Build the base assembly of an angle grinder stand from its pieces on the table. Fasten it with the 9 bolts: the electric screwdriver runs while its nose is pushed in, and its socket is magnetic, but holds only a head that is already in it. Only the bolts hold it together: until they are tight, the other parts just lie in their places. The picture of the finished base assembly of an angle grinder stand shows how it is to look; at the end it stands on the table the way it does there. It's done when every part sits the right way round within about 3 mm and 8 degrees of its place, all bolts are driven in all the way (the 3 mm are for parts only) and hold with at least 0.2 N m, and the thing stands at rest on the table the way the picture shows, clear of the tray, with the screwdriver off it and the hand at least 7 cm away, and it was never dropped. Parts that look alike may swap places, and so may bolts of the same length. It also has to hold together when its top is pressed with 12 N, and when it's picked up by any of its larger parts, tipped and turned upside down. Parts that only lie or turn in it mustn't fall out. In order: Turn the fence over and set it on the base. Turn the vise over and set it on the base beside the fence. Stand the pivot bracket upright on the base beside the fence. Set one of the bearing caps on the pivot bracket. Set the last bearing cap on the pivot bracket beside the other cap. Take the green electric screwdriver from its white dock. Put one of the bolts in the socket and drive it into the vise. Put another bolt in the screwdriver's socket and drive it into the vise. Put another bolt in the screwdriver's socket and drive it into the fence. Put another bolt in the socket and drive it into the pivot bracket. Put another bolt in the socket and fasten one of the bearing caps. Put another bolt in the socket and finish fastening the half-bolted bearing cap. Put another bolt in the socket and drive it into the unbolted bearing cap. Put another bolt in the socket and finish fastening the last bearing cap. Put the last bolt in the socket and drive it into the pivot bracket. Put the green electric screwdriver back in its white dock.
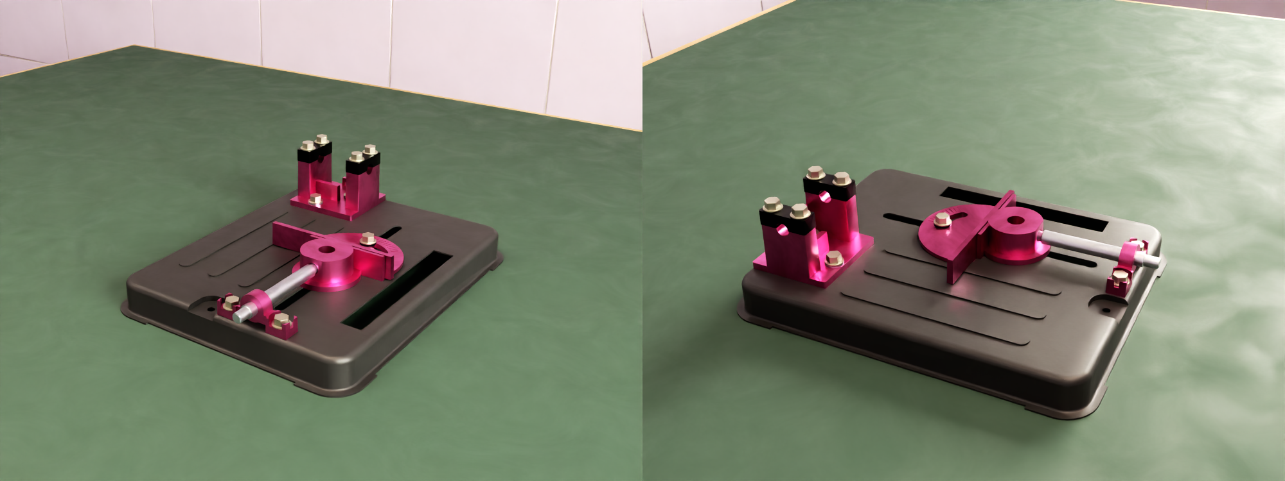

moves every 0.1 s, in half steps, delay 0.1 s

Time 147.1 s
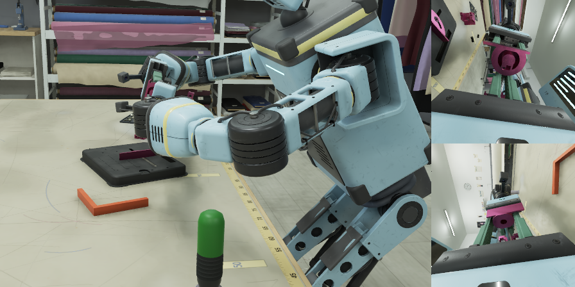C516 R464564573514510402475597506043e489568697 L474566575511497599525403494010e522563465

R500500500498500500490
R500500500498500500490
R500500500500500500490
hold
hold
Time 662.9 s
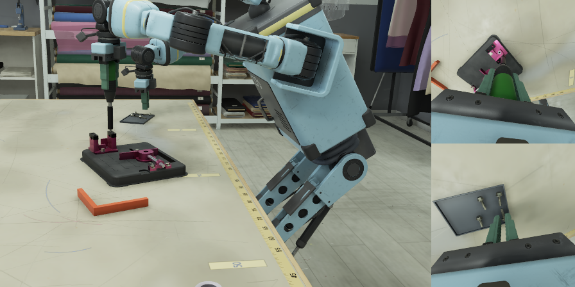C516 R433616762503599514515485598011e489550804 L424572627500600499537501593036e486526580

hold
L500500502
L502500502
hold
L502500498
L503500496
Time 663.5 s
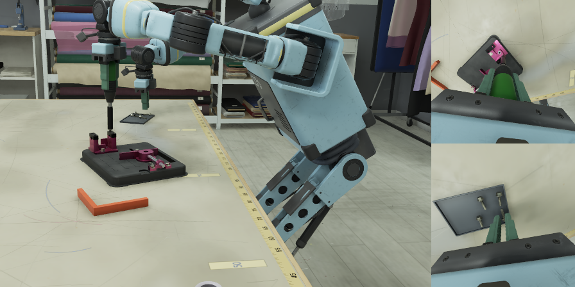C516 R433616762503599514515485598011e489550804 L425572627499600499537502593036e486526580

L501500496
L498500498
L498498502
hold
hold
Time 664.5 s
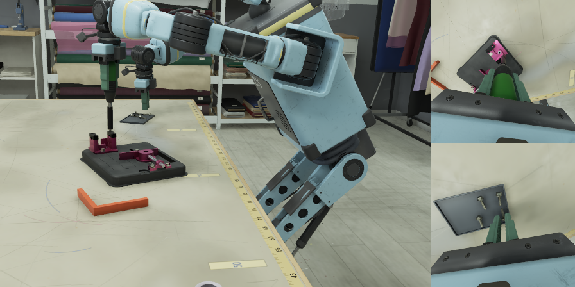C516 R433616762503599514515485598011e489550804 L425572627499600499537501593036e486526580

hold
hold
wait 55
L500496500
L502494500
L502496500
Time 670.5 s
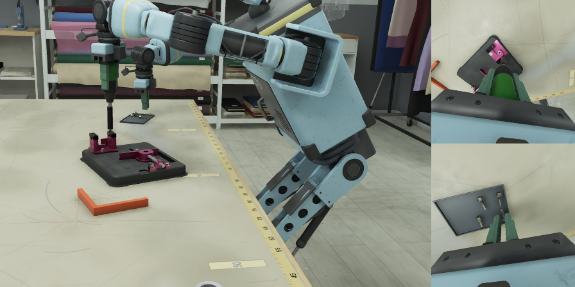C516 R433616762503599514515485598011e489550804 L424572627499600499537501593036e486526580

hold
L500500500
L500500500
L500500500
L500500498
L502502498
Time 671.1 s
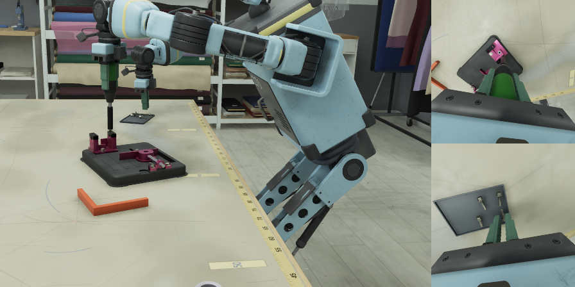C516 R433616762503599514515485598011e489550804 L425572627499600499537501593036e486526580

hold
L502500500
L500498500500500500500
hold
hold
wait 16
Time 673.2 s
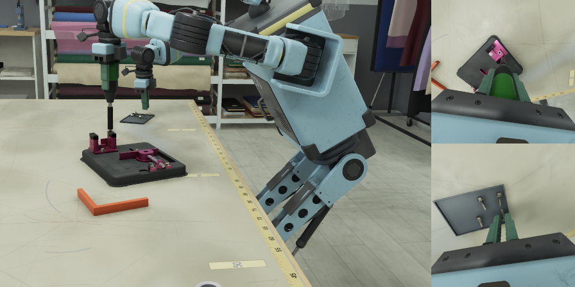C516 R433616762503599514515485598011e489550804 L425572626499600499537501593036e486526579

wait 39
L500500500
L500506500
L500512500
L500516500
L498518500
L498518500
L500518500
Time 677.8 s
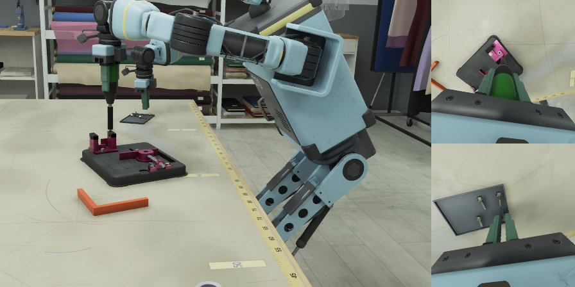C516 R433616762503599514515485598011e489550804 L425573626499600499537501593036e486527579

hold
hold
L498518498
hold
hold
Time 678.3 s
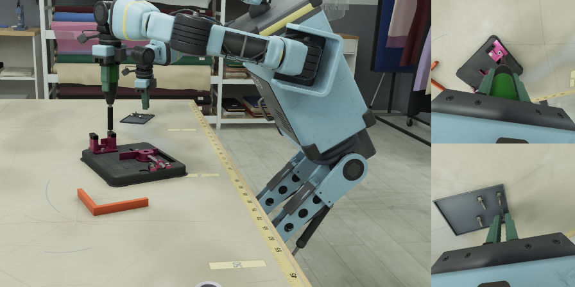C516 R433616762503599514515485598011e489550804 L425573626499600499537501593036e486527579

L500518500
hold
L498518500
hold
hold
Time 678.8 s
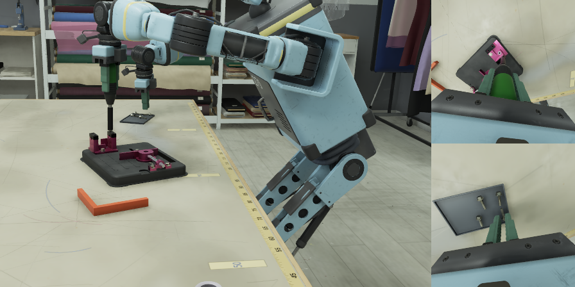C516 R433616762503599514515485598011e489550804 L425573626499600499537501593036e486527579

hold
L500518500
hold
hold
L500518500
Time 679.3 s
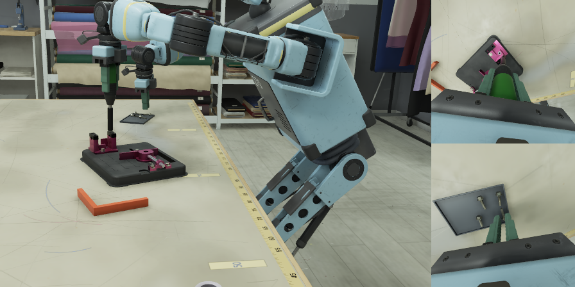C516 R433616762503599514515485598011e489550804 L425574626498600499537501593036e486527579

hold
L500520500
hold
hold
L500520500
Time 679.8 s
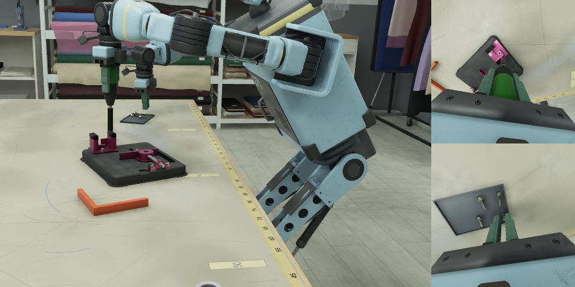C516 R433616762503599514515485598011e489550804 L425574627498600499537501593036e486528579

hold
L498520500
hold
hold
hold
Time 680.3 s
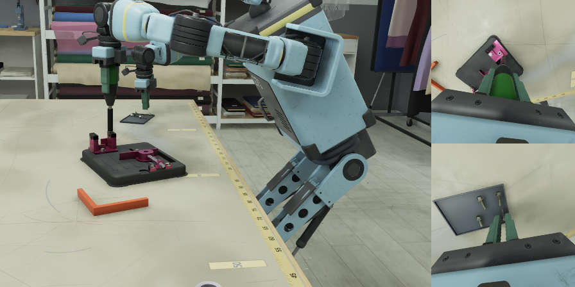C516 R433616762503599514515485598011e489550804 L425574626499600499537501593036e486528579

hold
hold
hold
hold
hold
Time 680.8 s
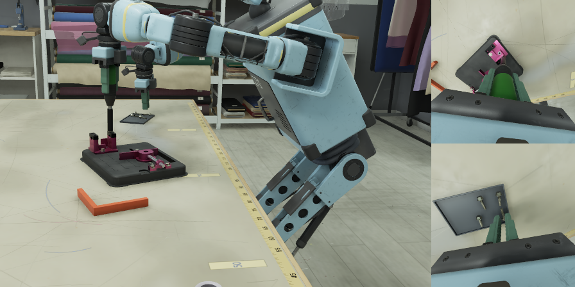C516 R433616762503599514515485598011e489550804 L425574626499600499537501593036e486528579

hold
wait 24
R498506500500498500500 L498512500
R498514500500496500500 L498508500
R500522502502494502500 L500496500
R499526504502494502500 L500484500
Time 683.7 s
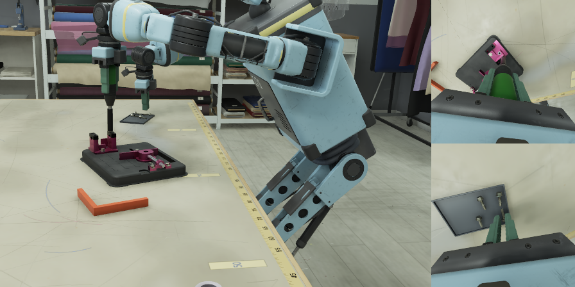C516 R433617762503599514514485598011e489550804 L425574626499600499537501593036e486528579

R499524504500496502500 L499472504
R500518502 L501452508502500500500
R502510502500498500500 L511444522505500505500
R500504502500498500497 L523448534509500507500
R500502500500500500505 L539454550515500510500
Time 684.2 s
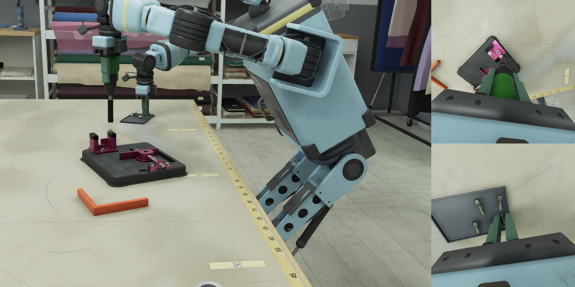C516 R433623763501599515510485598011e489552804 L425565629498600501537500593036e486524580

R500500500500500500495 L553462568518500513500
L556466577522500517500
L555466583524502518500
L557466583524502516500
L561466584524500516500e507486495
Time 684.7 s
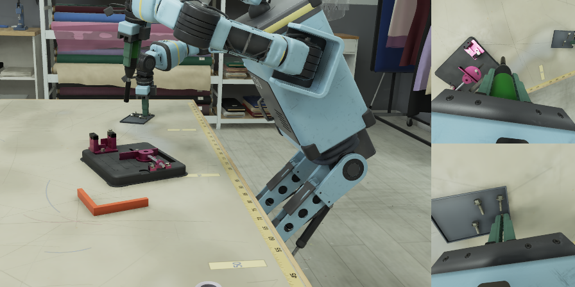C516 R433623763501599515510485598005e489552804 L438555647484597518539489592036e490521575

R502494500 L562466586524500518500
R502488498500502500500 L561468584524500518500
R504476486496506497500 L555474583522502515500
R506462471493510493500 L547478582520502515500
R509454449488516486500 L533492567516500512500
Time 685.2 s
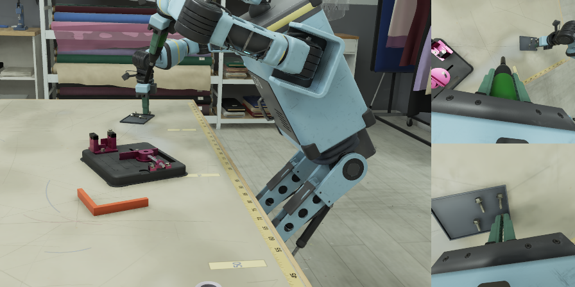C516 R433620762502599514512486598005e489551804 L454547670469587538542476588036e490517576

R512452429483522479500 L517506551511500508500
R514452417481526475500 L504514531506500503500
R517454413482528473500e462494468 L498516516
R519452412482530471500 L497510506e500502502
R521448412482528471500
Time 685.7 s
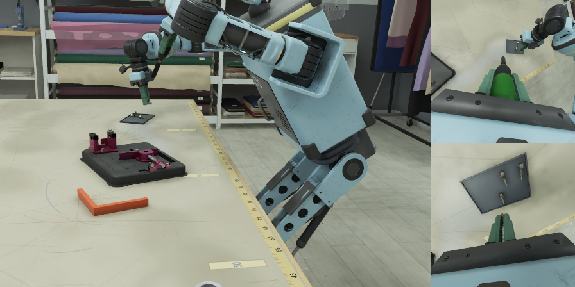C516 R437607743522598497531496595005e481549797 L459548682464582545543471586036e487518582

R521444410482528471500
R519444408484528469500e467492463
R517444410486526468500
R513442413486526468500 L500500498502500500500
R512446419488524468500
